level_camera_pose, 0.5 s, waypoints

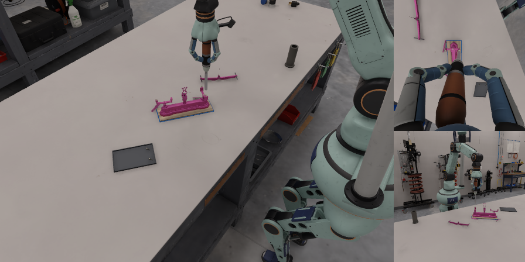R 29 578 900, 3 100 3, -24 4 -97, 22, tips 0 -25 144, 14 7 142, -14 7 142. Base. Camera 836, 0 73 69, 100 1 0
R507645475503600503476504403022t500500500i500500500m500500500 B500500500

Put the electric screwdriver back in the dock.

R508640476503600503475504403007t500528485i481483484m520482484
